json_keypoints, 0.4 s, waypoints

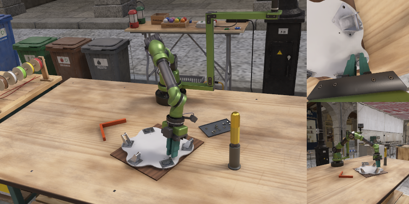R 513 196 43, 20 -9 -97, 42 91 0, 14. Camera 1437 589 783, -80 -39 -45, -39 92 -10
{"arm": {"points": [488.8, 207.0, 159.6, 506.1, 180.2, 42.6, 520.5, 211.4, 42.6]}}

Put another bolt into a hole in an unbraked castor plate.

{"arm": {"points": [484.7, 205.4, 214.2, 494.5, 184.5, 95.2, 503.2, 217.8, 95.0]}}
